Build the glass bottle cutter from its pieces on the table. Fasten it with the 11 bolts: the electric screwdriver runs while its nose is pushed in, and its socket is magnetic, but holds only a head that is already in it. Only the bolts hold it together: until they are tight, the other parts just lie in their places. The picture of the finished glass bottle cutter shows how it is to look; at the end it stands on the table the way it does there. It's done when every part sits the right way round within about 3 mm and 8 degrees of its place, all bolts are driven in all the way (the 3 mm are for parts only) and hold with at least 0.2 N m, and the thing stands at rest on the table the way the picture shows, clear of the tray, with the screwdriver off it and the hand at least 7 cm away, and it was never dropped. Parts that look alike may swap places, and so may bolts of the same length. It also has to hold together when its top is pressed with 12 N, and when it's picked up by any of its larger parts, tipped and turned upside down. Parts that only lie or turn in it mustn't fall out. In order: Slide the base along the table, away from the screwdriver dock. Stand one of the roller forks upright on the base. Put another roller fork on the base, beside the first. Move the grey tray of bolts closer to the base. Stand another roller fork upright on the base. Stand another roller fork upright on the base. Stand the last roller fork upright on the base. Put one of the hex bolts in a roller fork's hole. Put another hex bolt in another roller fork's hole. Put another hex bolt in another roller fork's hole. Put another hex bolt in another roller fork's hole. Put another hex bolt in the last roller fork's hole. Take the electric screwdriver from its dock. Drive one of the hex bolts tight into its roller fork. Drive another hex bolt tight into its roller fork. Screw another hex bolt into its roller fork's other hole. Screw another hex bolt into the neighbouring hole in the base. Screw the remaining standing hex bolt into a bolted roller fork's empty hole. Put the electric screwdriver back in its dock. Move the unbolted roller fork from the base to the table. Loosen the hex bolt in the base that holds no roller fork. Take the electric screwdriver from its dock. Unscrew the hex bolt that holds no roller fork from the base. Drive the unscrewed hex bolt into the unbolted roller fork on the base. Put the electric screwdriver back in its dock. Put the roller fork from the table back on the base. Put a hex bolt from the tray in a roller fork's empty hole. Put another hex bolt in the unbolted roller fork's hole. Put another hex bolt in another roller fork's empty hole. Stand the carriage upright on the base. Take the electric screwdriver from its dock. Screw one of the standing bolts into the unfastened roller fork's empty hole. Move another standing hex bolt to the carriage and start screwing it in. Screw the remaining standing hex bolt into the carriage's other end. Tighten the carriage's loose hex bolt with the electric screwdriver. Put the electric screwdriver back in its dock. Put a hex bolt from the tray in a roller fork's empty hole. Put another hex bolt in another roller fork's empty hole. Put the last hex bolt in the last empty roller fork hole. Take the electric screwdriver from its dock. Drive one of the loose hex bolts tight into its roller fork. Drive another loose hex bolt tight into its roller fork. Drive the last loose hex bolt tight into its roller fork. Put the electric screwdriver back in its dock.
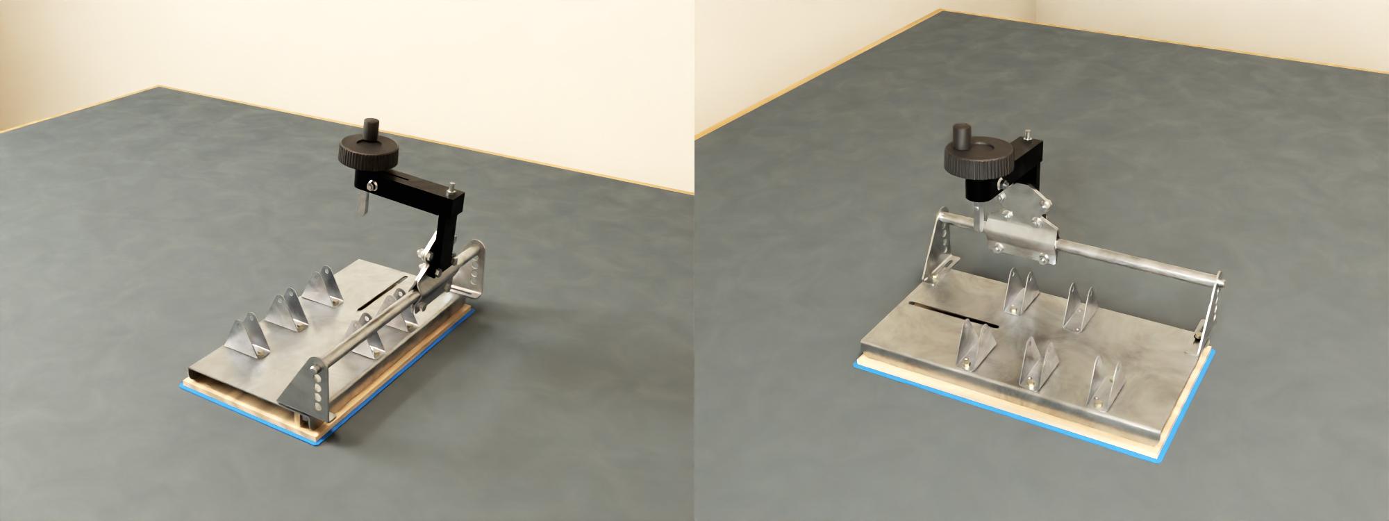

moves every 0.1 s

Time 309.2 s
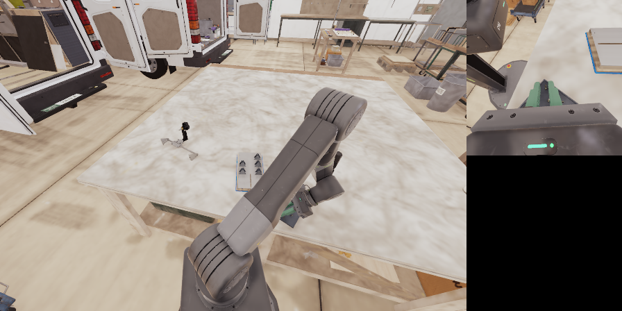C543 R549681349426567495493500600016e557555342

hold
hold
R499500500
R498501501
R498503501
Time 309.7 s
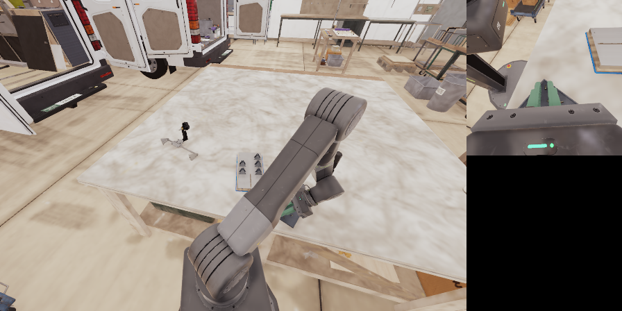C543 R548681350426567495493500600013e557555342

R497505501500500500503
R497506501
R497505500
R498503499
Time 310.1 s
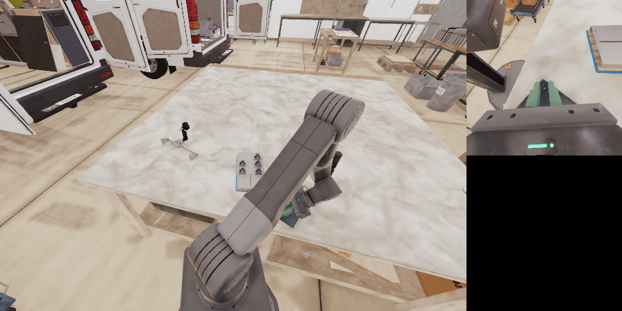C543 R548683350426567495493500600016e558557344

R499502499500500500497
hold
hold
hold
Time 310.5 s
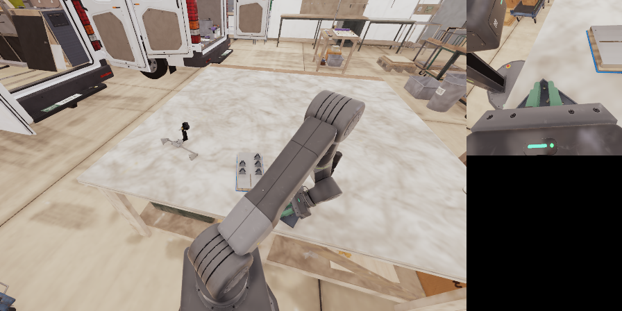C543 R548683350426567495493500600013e558557344

hold
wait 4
R499501499500500499503
R499501499500500499503
R499501500500500499503
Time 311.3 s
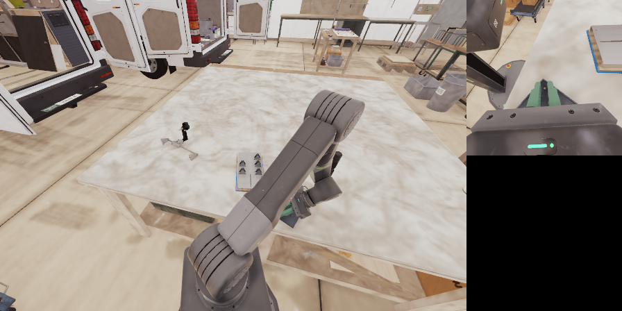C543 R548683350426567495493500600013e558557344

R499501500500500500503
R499501500500500500497
hold
hold
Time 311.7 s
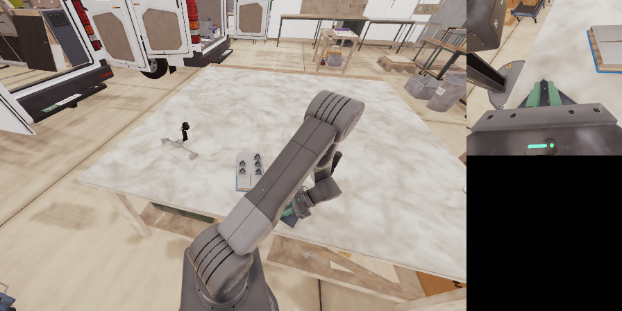C543 R548683350426567495493500600013e558557344

hold
hold
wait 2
R499501499500500499497
hold
